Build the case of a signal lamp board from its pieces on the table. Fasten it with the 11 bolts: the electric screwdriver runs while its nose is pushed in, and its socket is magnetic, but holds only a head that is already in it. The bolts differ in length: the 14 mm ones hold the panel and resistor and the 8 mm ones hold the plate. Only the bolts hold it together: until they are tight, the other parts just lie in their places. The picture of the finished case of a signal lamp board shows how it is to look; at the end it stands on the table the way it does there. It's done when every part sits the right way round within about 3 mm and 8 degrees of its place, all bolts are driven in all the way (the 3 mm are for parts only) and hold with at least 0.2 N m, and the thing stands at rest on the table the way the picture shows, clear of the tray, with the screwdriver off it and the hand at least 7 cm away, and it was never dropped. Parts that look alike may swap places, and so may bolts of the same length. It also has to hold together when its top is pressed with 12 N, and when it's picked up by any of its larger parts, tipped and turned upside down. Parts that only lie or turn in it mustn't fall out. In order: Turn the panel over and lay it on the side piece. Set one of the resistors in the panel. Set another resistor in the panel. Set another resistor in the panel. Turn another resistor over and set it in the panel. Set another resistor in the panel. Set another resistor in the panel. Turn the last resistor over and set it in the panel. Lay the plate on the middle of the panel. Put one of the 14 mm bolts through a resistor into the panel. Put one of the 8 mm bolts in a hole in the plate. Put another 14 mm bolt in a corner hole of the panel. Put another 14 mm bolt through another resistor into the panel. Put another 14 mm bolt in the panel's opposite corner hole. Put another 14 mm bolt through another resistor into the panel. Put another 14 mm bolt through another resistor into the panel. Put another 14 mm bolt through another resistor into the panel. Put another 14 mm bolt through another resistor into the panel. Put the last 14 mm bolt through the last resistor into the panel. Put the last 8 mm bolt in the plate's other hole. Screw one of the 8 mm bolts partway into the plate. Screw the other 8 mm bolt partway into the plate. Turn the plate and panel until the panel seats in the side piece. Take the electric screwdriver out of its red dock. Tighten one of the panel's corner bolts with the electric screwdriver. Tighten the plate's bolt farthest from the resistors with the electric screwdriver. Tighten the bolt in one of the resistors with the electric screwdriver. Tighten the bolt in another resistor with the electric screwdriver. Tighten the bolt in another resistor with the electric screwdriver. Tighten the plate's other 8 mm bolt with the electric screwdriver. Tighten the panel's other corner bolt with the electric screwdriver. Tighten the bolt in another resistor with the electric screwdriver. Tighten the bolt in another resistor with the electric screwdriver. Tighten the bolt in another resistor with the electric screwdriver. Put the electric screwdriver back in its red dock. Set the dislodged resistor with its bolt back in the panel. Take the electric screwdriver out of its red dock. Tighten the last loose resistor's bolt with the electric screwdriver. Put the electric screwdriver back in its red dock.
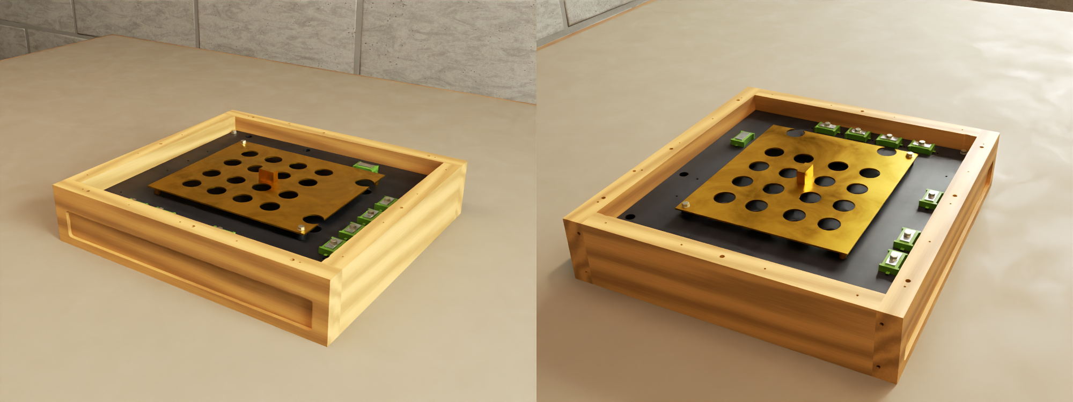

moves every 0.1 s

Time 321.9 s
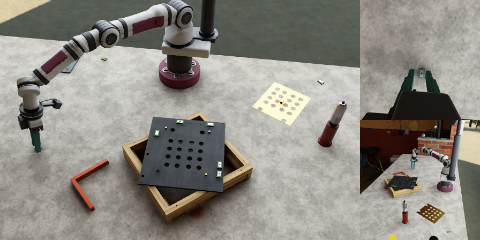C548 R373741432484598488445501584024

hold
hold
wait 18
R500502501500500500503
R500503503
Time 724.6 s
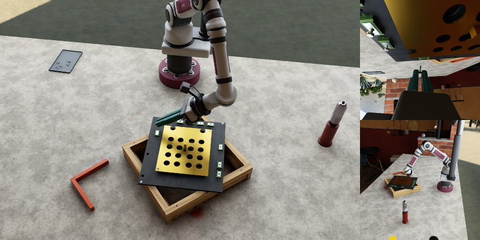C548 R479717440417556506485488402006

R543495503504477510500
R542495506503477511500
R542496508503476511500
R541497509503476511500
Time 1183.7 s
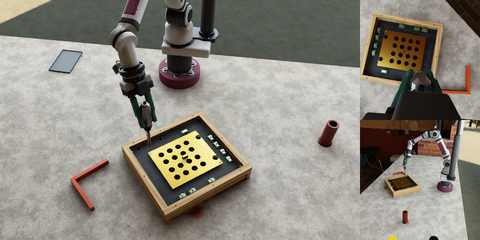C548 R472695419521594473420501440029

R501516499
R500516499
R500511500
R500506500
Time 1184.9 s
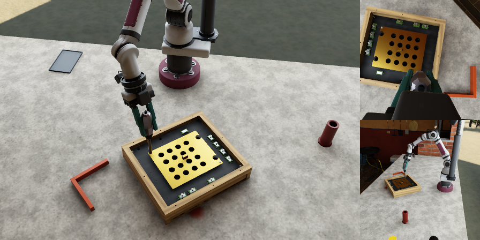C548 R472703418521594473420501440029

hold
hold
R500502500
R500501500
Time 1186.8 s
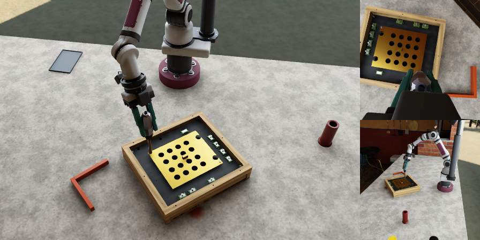C548 R472704418522594473420501440029

hold
R500504500
hold
hold
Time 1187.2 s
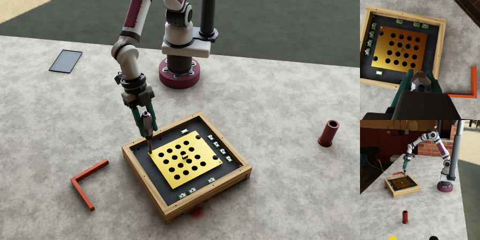C548 R472704418522594473420501440029

hold
hold
hold
hold
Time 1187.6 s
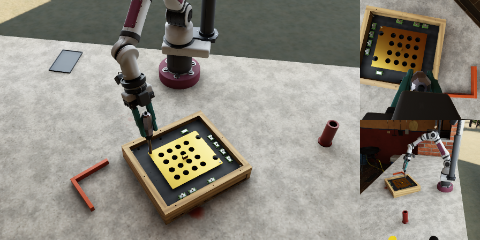C548 R472704418522594473420501440029

hold
hold
hold
hold
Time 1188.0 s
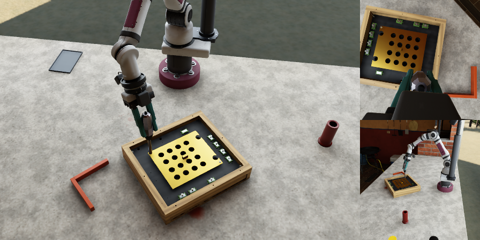C548 R472704418522594473420501440029

hold
hold
hold
hold
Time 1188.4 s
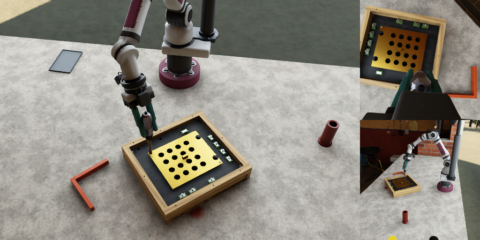C548 R472704418522594473420501440029

R500502500
R500499500
R500498500
hold
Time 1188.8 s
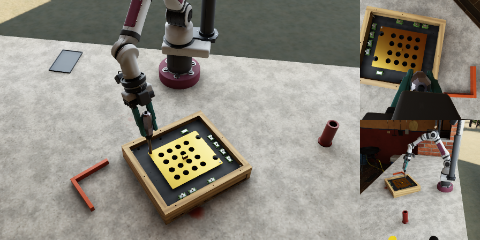C548 R472704418521594473420501440029

hold
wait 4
R500500500
R500499500
R500498500
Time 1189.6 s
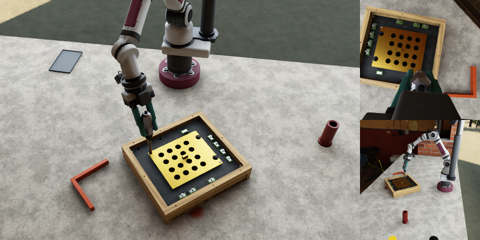C548 R472704418521594473420501440029

R500496500
R500493501
R500491501
R504491494
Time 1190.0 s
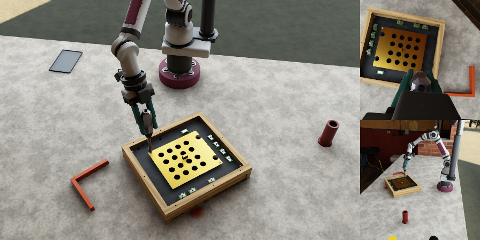C548 R472701418521594473420501440029

R511490484
R518491474
R523492466
R526493461
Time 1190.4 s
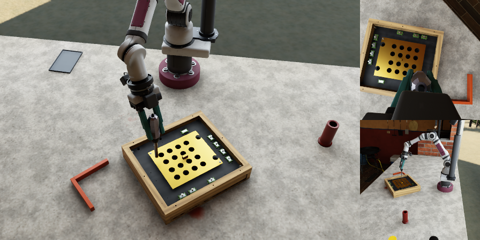C548 R479698408521594474420501440029

R527493459
R527493459499501499500
R526493459
R524493463
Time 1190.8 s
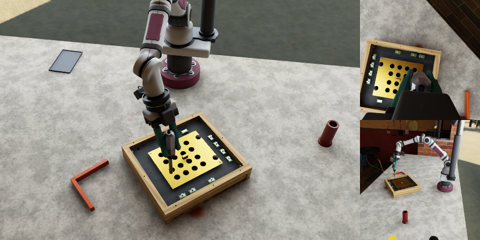C548 R489696393521594475420502440029

R521494468
R516495476
R510497484
R505498490
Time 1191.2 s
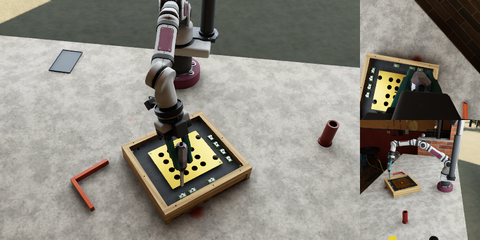C548 R498694381522594474420502440029

hold
hold
hold
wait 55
R500500500
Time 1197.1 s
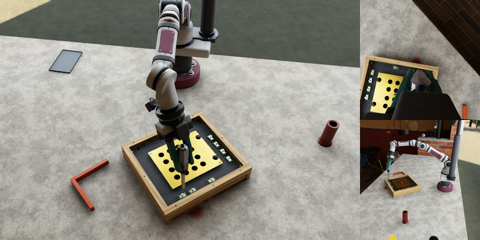C548 R498693380522594474420502440029

R499504500
R499508500
R499513500
R498516500
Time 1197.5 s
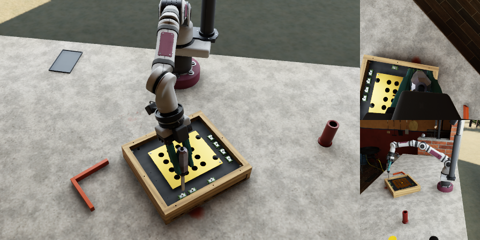C548 R498697380522594474420502440029

R498513500
R498508500
R499504500
R499503500
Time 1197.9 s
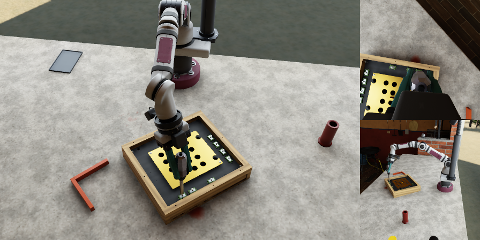C548 R497702380522594474420502440029

R500502500
R500501500
R501501500
hold
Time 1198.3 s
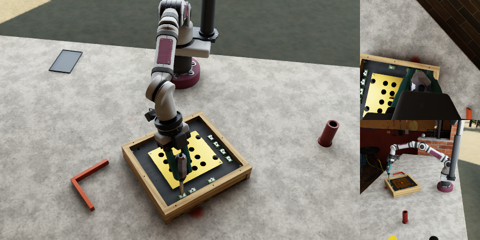C548 R497702380522594473420502440029

R501501500
R501502500
R501503501
R501504501
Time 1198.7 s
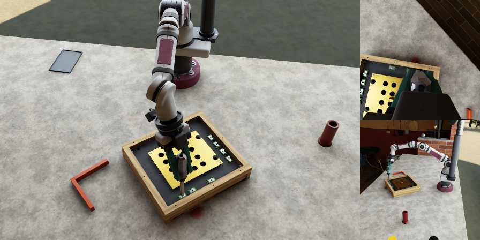C548 R498703380522594473420501440029

hold
R500504500
hold
R500503500
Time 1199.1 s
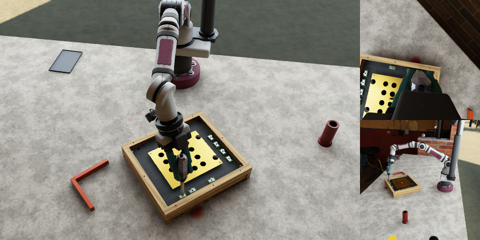C548 R498703380522594473420502440029

hold
hold
hold
hold
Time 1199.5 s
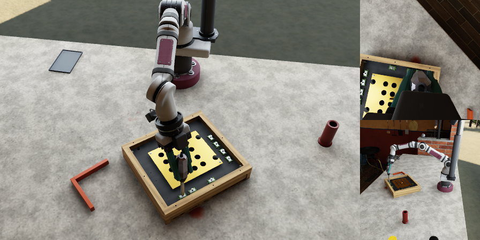C548 R498703380522594473420502440029

R501503500
hold
R500501500
R500499500
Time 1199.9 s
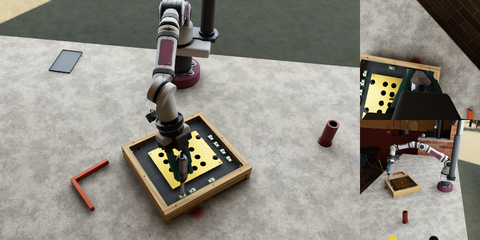C548 R498703380522594473420501440029

R500499501
hold
hold
hold
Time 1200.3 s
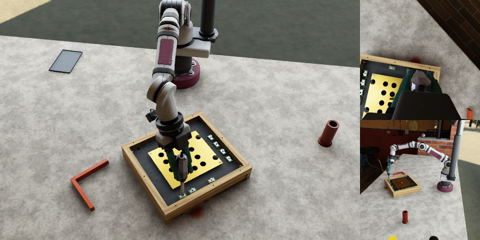C548 R498703380522594473420501440029

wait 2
R500500500
R500501499
R500503499
R501504500
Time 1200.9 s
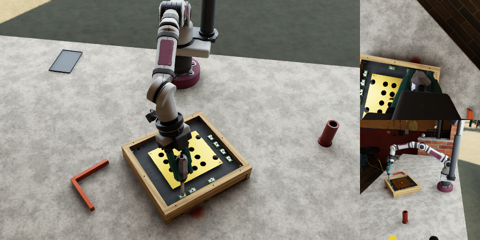C548 R498703379522594474420502440029

R501505500
hold
R500503500
hold
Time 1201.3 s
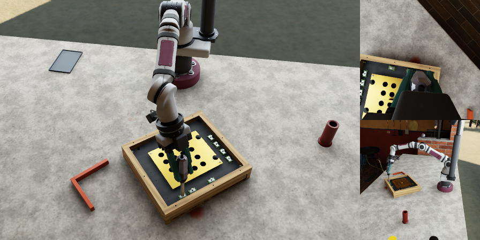C548 R498704379521594473420501440029

hold
R500504500
hold
hold
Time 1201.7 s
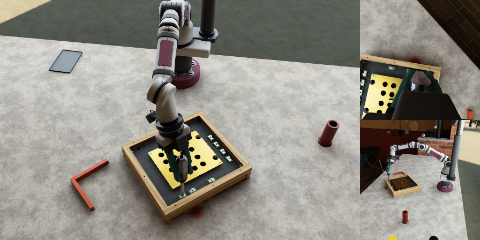C548 R498704379522594473420502440029

hold
R500504500
hold
hold
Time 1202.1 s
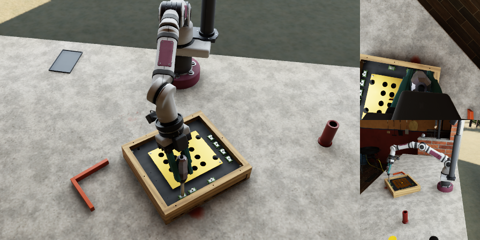C548 R498704379522594473420502440029

hold
hold
hold
R500504500
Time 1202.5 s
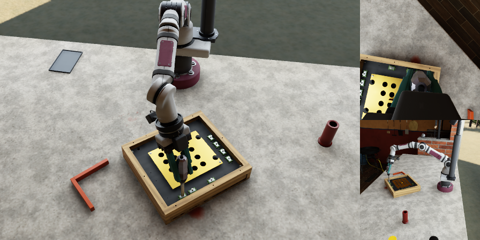C548 R498704379522594473420502440029

hold
hold
R500504500
hold
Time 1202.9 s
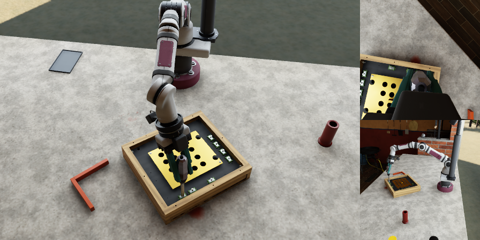C548 R498704379522594473420502440029

hold
hold
R500504500
hold
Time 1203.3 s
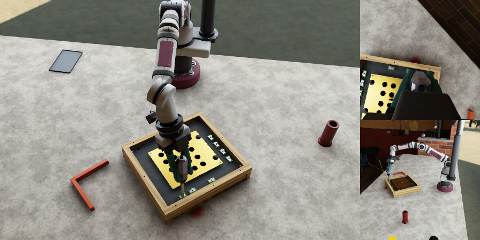C548 R498704379522594473420502440029

hold
hold
hold
hold
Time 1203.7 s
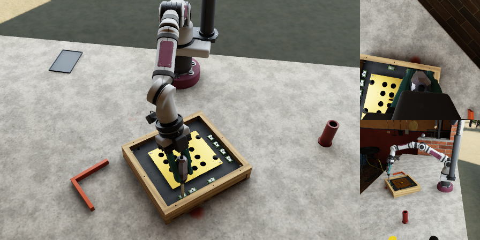C548 R498704379522594473420502440029

hold
hold
hold
hold
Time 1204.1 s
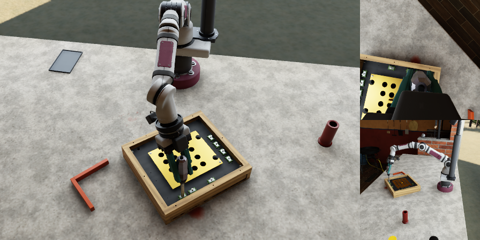C548 R498704379522594473420502440029

R500504500
hold
hold
R500504501
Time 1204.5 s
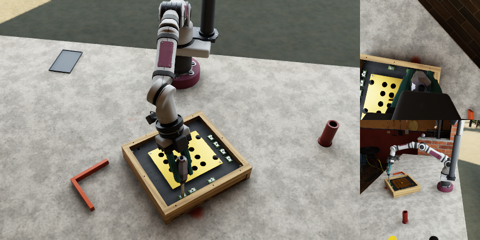C548 R498705379522594473420502440029

hold
hold
hold
hold
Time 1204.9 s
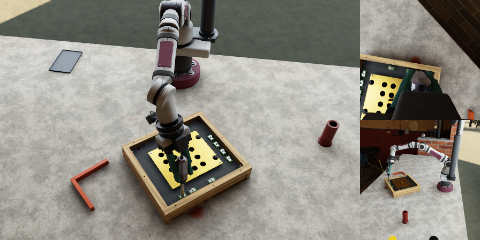C548 R498705380522594473420502440029

hold
hold
R500502500
R500500500
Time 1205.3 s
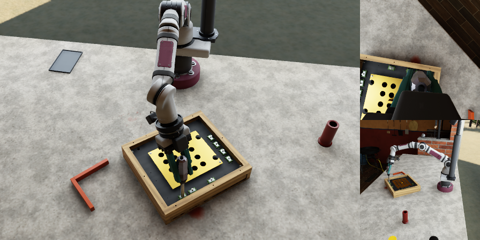C548 R498705380522594473420502440029

R500499500
hold
hold
hold
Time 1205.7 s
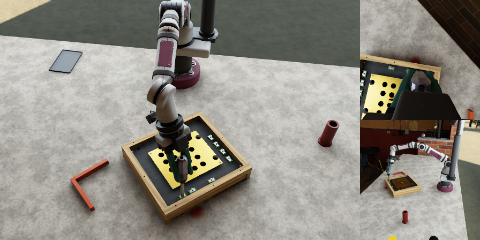C548 R498704379522594473420502440029

hold
hold
hold
hold
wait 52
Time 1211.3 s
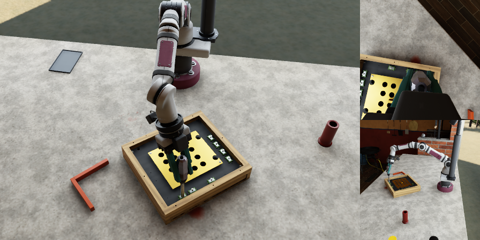C548 R498704379522594473420502440029

hold
hold
hold
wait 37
R500499501
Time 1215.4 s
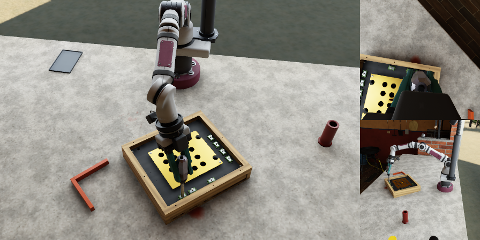C548 R498704379522594473420502440029

R500498501
R500496500
R500493500
R501490501
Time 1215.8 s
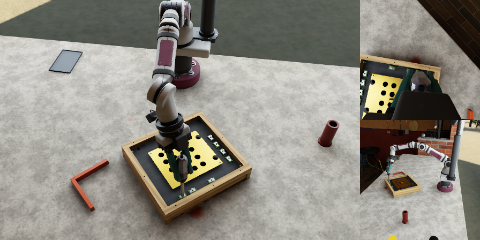C548 R498704380522594474420502440029

R502489502
R511493507
R521498512
R519501511
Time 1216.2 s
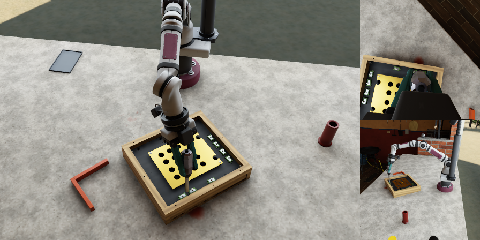C548 R501701382522594473420501440029

R511502507
R505503503
R502503501
R500503500
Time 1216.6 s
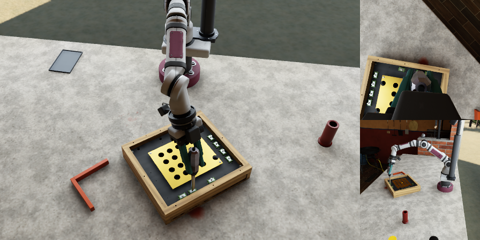C548 R506702384522594474420502440029

R499502500
R499502500
R500503500
R500505500
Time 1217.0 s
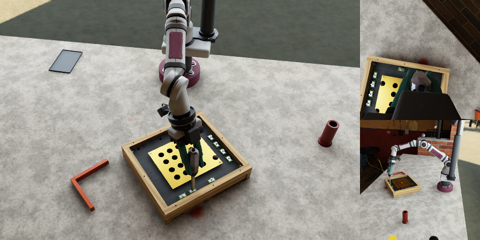C548 R505703384522594473420502440029

R500505500
hold
hold
hold
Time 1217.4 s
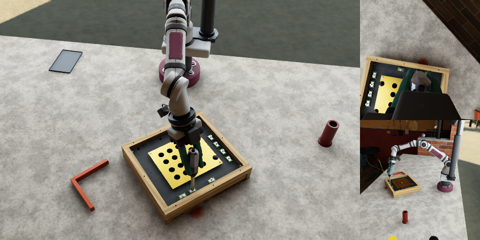C548 R505703384521594473420501440029

hold
R500501500
R500499500
hold
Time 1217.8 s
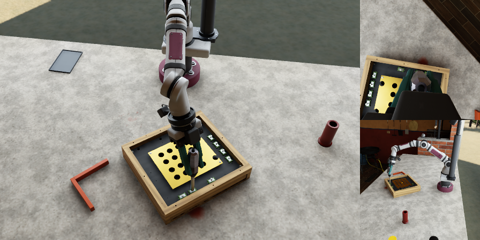C548 R505703384522594473420502440029

hold
hold
hold
hold
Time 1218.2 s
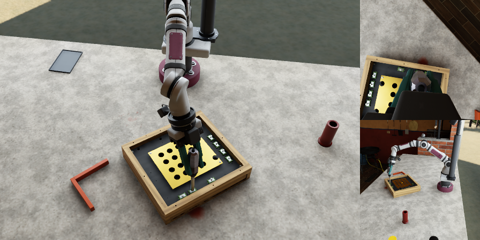C548 R505703384522594473420501440029

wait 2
R500502500
R500503500
R500504500
R500504500
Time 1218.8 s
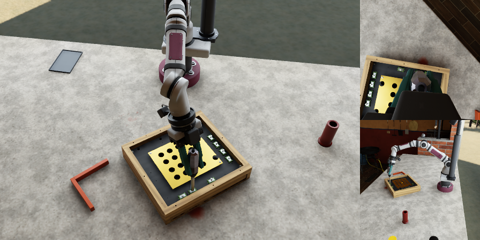C548 R505703384522594473420502440029

R501504500
hold
hold
hold
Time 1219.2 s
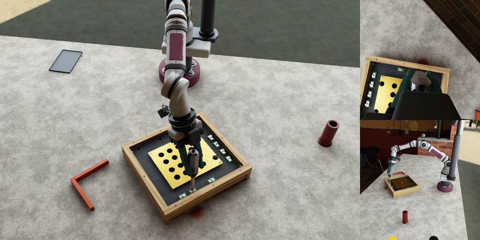C548 R505704384521594473420501440029

R500503500
hold
hold
hold
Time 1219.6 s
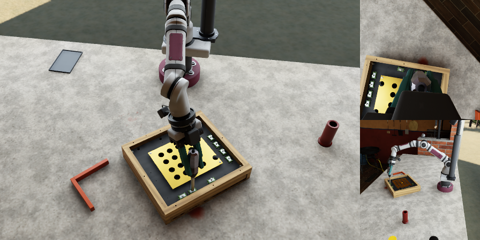C548 R505704384521594473420502440029

R500504500
hold
hold
hold
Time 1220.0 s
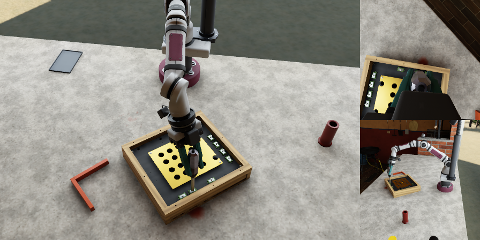C548 R505704384522594473420502440029

hold
hold
hold
hold
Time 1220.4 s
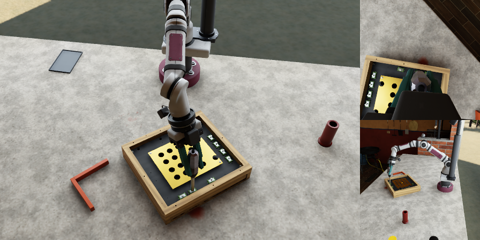C548 R505704384522594473420502440029

R501504500
hold
hold
hold
